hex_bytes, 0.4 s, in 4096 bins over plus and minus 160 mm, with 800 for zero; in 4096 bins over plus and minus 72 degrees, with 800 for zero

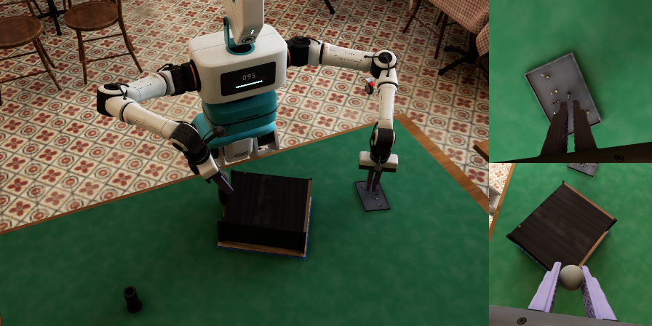R -76 1104 999, 38 91 15, 37 0 -93, 33. L 453 1364 1214, 0 100 4, -99 0 16, 9. Base. Camera 2160, -1 71 70, 100 2 0

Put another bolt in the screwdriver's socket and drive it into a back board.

7CE7F8839800800800FE58477EA8A580580A7CBECB800800800
